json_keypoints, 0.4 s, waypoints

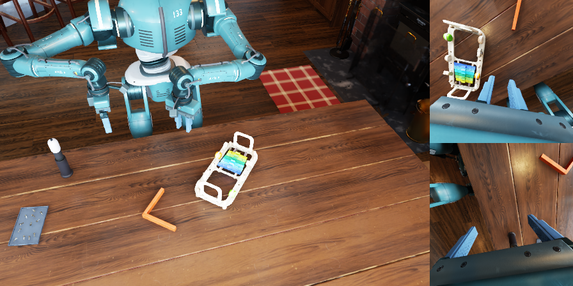R 338 -255 238, 0 0 -100, 100 0 0, 110. L 447 4 237, 0 0 -100, -69 -73 0, 30. Base. Camera 1319 -147 1074, -66 20 -72, 27 96 2
{"right": {"points": [337.9, -255.4, 357.6, 273.2, -255.0, 237.6, 402.7, -255.4, 237.6]}, "left": {"points": [447.6, 4.0, 357.3, 430.2, -14.3, 237.4, 464.5, 21.8, 237.2]}, "base": [0.0, 0.0, 0.000]}

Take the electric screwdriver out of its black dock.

{"right": {"points": [337.6, -255.4, 357.7, 272.9, -255.1, 237.7, 402.4, -255.5, 237.8]}, "left": {"points": [447.4, 3.7, 357.3, 430.0, -14.6, 237.4, 464.2, 21.4, 237.2]}, "base": [-11.3, -67.7, 0.000]}
